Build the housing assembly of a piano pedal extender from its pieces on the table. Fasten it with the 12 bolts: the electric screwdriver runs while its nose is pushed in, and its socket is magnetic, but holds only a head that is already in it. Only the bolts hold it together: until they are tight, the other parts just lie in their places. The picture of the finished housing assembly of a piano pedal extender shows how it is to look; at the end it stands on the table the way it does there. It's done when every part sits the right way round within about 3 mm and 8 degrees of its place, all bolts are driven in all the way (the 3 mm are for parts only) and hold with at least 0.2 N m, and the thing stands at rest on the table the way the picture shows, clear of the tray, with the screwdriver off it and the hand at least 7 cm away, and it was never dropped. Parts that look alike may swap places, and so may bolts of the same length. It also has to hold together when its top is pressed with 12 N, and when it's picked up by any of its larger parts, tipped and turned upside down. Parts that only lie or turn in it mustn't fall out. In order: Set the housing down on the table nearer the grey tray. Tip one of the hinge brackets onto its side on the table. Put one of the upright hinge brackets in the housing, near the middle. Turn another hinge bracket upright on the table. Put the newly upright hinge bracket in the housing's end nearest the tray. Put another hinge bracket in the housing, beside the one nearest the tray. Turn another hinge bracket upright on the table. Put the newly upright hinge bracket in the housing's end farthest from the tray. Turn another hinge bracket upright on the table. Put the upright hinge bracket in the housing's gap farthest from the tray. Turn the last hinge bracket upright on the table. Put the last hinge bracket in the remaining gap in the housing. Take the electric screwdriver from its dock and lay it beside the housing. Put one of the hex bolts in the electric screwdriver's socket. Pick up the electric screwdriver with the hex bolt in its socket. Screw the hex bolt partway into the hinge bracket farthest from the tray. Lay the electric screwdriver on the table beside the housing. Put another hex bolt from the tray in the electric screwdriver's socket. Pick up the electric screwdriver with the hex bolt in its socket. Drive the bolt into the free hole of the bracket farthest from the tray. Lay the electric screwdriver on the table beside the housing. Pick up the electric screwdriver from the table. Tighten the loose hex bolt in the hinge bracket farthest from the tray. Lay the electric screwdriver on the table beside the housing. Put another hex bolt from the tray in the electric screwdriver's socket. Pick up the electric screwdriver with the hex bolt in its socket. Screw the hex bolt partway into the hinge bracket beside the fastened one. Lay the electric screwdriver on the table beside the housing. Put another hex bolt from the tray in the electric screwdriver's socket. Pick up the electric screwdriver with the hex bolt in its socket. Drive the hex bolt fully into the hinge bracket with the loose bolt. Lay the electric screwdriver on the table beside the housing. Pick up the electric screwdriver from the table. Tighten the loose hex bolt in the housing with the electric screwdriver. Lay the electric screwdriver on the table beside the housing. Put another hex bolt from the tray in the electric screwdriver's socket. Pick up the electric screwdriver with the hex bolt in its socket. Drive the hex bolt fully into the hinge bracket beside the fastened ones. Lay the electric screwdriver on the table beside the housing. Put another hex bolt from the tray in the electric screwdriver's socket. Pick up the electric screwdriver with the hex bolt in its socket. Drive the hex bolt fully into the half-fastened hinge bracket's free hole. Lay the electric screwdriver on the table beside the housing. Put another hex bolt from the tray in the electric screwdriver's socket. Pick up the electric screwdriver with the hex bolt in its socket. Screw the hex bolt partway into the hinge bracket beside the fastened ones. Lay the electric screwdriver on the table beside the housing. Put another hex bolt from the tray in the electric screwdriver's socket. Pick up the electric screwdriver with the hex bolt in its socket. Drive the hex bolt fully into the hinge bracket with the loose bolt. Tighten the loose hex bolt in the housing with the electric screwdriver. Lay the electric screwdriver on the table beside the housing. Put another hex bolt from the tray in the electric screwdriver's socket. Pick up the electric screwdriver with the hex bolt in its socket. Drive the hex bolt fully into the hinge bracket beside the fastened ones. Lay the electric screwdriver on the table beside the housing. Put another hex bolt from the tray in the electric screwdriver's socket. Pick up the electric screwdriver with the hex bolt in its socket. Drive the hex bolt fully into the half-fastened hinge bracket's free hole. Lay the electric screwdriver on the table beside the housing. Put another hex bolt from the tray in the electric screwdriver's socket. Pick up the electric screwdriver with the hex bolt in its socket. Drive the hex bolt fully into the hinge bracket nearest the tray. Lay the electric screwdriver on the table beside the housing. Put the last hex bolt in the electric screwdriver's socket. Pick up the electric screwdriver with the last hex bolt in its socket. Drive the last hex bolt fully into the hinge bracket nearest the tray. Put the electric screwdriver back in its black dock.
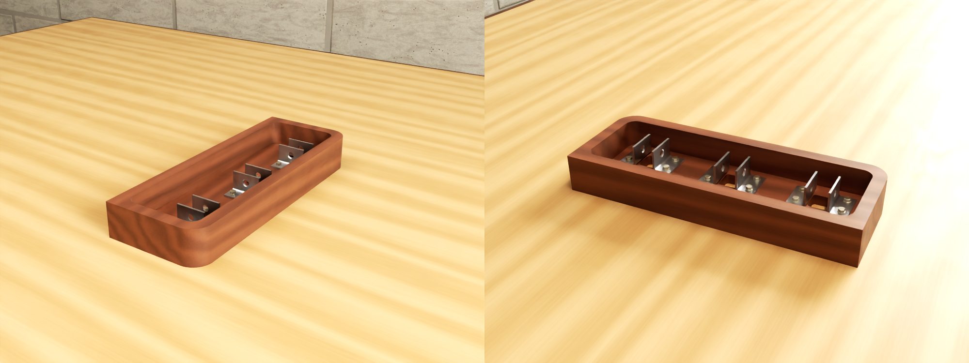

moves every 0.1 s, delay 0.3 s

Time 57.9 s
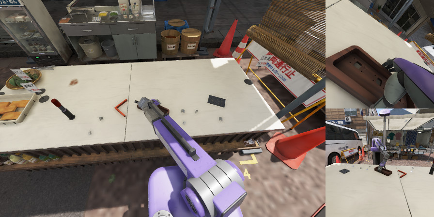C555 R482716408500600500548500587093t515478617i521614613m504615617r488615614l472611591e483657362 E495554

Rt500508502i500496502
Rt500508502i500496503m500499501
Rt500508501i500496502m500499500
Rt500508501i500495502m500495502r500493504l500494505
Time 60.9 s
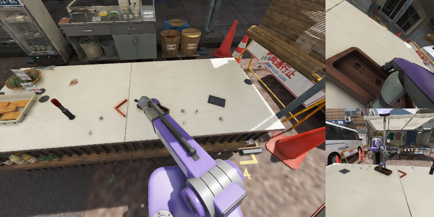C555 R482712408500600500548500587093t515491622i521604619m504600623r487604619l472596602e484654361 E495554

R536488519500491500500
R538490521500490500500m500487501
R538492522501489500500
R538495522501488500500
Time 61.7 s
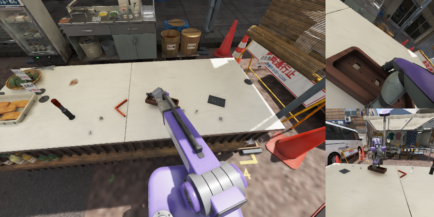C555 R502703421499600499529501596093t515492622i521604619m504601623r487604619l472594602e506646370 E495554

R541496519501485500500
R542499518501485500500
R543501519500485500500
R542501519500486500500
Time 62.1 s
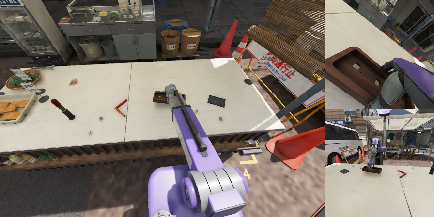C555 R517703429499600499510501599093t515492622i521604619m504601623r487604619l472594602e523646377 E495554

R542500520500486499500
R541501520501487499500
R540502520501488500500
R540504521500489500500r501498501
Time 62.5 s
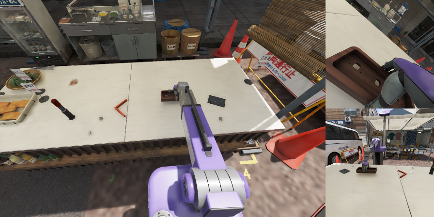C555 R533703437498600499491501600093t515492622i521604619m504601623r487604619l472594602e540647385 E495554

R538506521500490500500
R536510520500491500500m500486500
R529514515501493500500t501541499i499482504m499486501
R519516509501496499500r500498501
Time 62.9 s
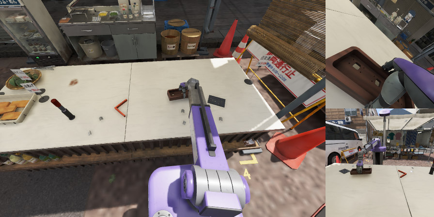C555 R548704445498600499474500597093t515492622i521604619m504601623r488604619l472594602e556648394 E495554

R510513503
R503507500
R501501499500500500500
hold
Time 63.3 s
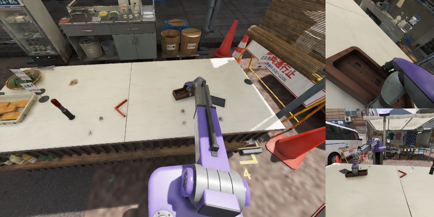C555 R559710451498600500464500593093t515492622i521604619m504601623r488605620l472594602e568653402 E495554

hold
Rr500498501
hold
R501501497
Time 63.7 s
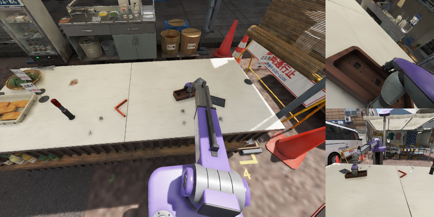C555 R560712452499600500464500593093t515492623i520604619m504601623r488605620l472594602e569655403 E495554

R502503496
R503505496
R502505498
R501504498m501485500
R501503499i500482504m501485501
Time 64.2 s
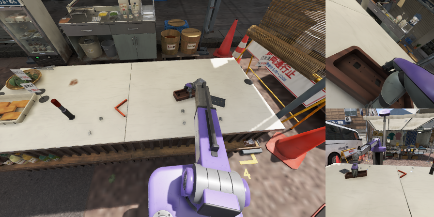C555 R560713451499600500464500593093t515492623i520604619m504601623r488606620l472594602e569656402 E495554

hold
R501503499t500535500i500484504m500486501
Rt499528501i500488503m500488501r500499500
Rt499518502i500493502m500492501
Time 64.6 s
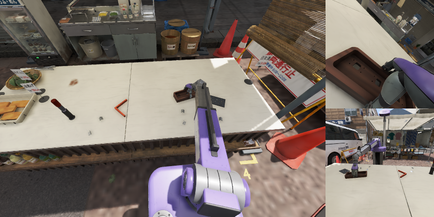C555 R560714451499600500464499593093t515492623i521604619m504601623r488606620l472594602e570658402 E495554

Rt500505501i500498501m500498500
Rt501500500i500501500m500501500r500499500
Rt500500499r500501500l500501500
Rt500500499i500500499m500501500l500501499
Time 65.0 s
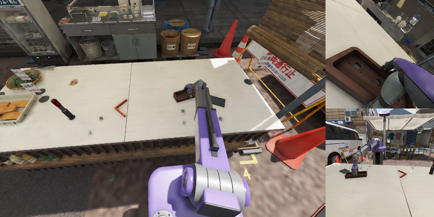C555 R560715451499600501464498593093t515491622i521604619m504601623r488607619l472594602e570658402 E495554

Ri500502499m500501500r500502499l500502499
Rt500497499i500502498m500503500l500503498
Ri500502498r500502499
Ri500502498r500502498l500503499
R500500499t499500500i500500498r500503498
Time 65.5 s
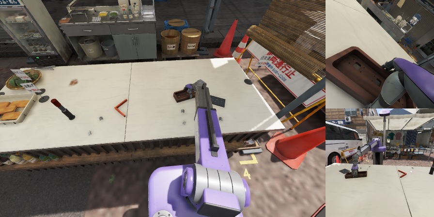C555 R560715451499600501464499593093t516489621i521608617m504603623r488609618l472596602e570658402 E495554

Rt500501500i500499500r500501499
Rt500497498i500502498m500507496r500504497l499504498
Rt500493497i500506497m500510494r500505496l499513491
Rt500492497i500505497m500509494r500504497l500510493
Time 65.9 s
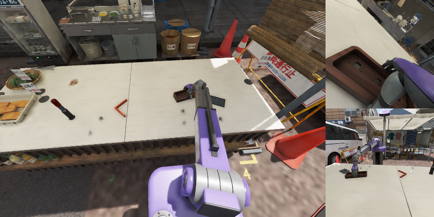C555 R560716451499600500464500593093t515487620i521610615m504605623r488612617l472599600e570658402 E495554

Rt499495498r500502498l501506496
Rt497498499l500503497
Rt499499499
Rt501500499
